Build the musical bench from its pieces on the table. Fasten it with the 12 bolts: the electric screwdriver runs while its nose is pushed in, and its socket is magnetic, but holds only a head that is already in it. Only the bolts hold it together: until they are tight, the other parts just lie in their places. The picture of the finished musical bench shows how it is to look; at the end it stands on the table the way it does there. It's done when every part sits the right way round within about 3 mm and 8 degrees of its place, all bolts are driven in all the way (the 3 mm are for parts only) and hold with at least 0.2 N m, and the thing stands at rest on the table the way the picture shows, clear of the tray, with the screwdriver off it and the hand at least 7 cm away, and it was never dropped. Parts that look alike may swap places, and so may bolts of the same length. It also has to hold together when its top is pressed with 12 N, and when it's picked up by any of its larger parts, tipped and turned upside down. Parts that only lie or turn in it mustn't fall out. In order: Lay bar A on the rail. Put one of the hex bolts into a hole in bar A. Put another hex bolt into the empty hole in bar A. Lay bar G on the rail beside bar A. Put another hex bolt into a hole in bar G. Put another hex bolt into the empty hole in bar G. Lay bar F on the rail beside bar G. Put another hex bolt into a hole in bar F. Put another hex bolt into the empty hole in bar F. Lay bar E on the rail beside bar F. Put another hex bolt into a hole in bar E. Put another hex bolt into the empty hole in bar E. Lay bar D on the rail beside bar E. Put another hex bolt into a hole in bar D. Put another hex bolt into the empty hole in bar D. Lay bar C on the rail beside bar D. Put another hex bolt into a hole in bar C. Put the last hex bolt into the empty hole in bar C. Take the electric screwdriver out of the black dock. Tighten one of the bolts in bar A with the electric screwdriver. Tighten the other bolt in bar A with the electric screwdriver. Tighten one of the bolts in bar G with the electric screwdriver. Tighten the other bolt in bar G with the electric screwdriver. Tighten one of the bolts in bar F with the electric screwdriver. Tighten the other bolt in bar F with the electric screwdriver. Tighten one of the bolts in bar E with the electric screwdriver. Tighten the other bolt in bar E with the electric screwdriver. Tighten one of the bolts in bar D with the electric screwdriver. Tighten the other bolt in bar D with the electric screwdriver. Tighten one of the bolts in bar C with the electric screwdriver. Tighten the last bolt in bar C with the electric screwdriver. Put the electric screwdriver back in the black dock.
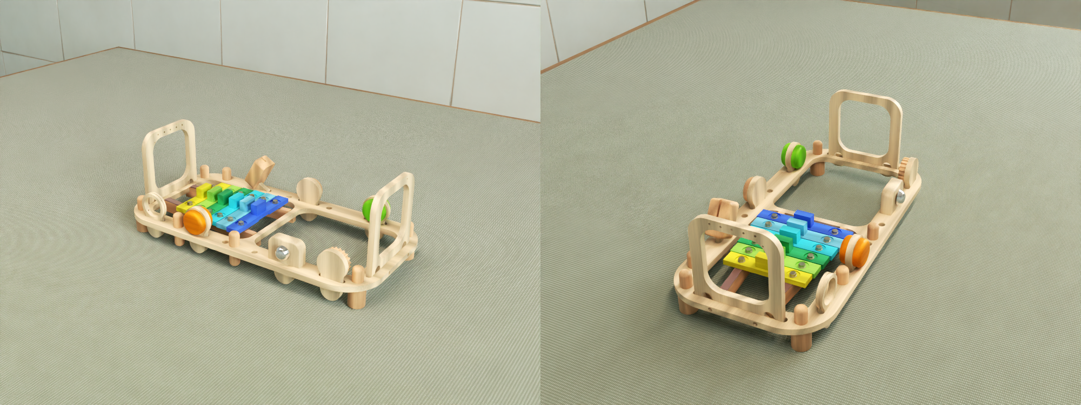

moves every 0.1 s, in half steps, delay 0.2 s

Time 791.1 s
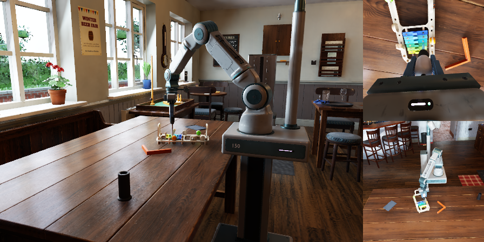C510 R487566645501600499496499400034e529455586

R499504502
R499506502
hold
R500506500
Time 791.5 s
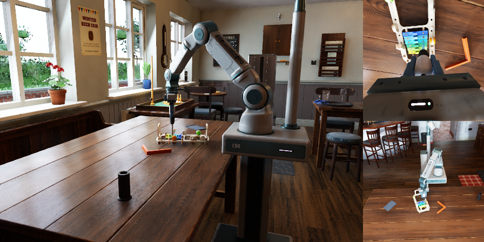C510 R488567645501600499496499400034e529455587

R500508500
R502508501
R501508503
hold
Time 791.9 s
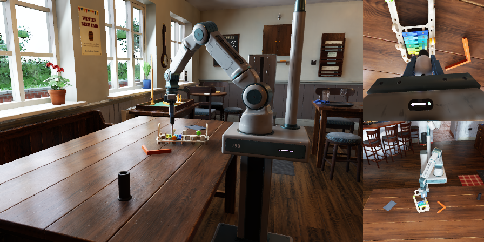C510 R487567645501600499496499400034e529455587

R499508502
R501508498
hold
R503506499
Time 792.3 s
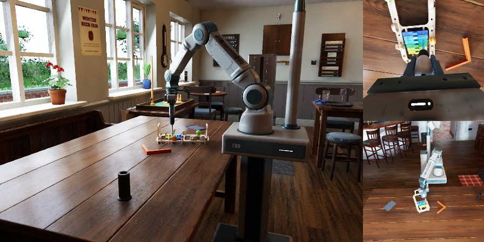C510 R487568645501600499496499400034e529456587

R502508501
hold
R500506500
hold
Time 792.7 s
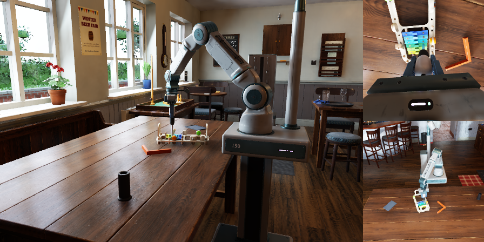C510 R487568645500600499496499400034e529456587

hold
hold
hold
R500508500
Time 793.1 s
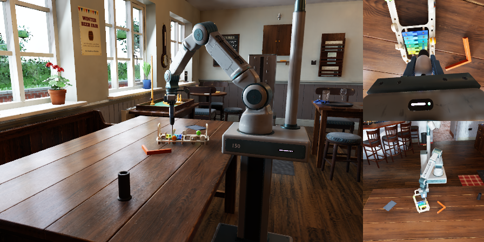C510 R487568645501600499496499400034e529456587

hold
R502506501
hold
hold
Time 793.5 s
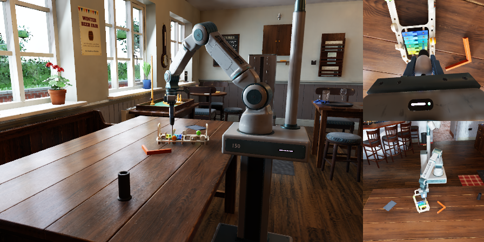C510 R487568645501600499496499400034e529456587

R502508501
hold
hold
hold
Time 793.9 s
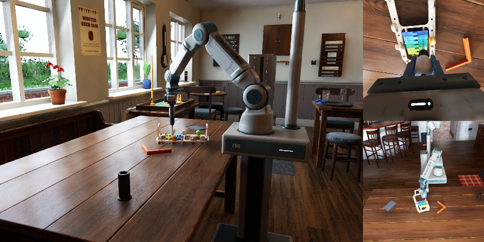C510 R487568645500600499496499400034e529456587

hold
hold
R500506500
hold
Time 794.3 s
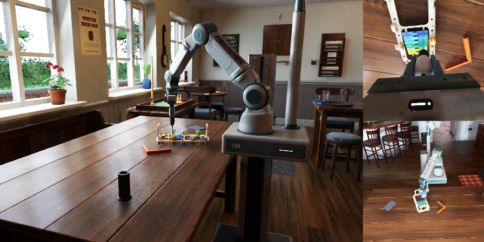C510 R487568645500600499496499400034e529456587

R500508500
hold
hold
R500508500
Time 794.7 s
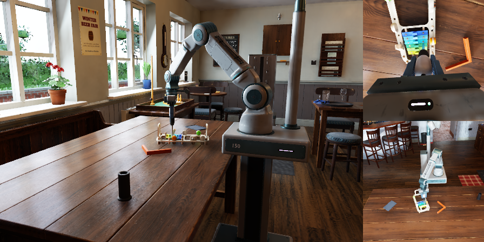C510 R487569645501600499496499400034e529456587

hold
hold
hold
hold
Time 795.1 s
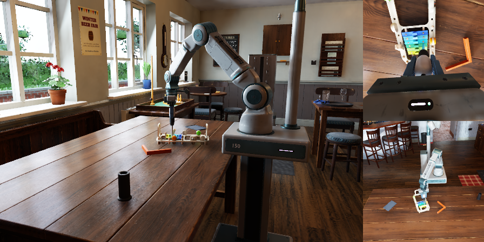C510 R487569645501600499497499400034e529456588

hold
R502508501
hold
hold
hold
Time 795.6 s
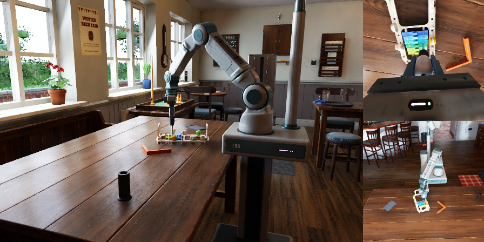C510 R487569645501600499496499400034e529456588

hold
hold
hold
hold
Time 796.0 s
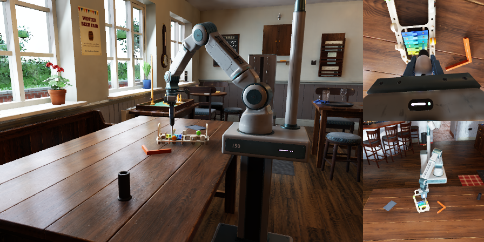C510 R487569645501600499496499400034e529456588

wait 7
R500504500
R500500500
R499498502498500499500
R500498506494500500500
R501498515487500501500
R500500523478500500500
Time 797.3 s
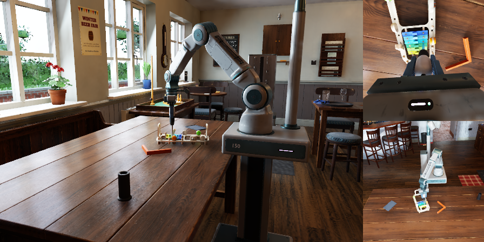C510 R487568645501600498496498400034e529457588

R498502533471500502500
R498506540467500502500
R501508541466500504500
R503510537469500503500
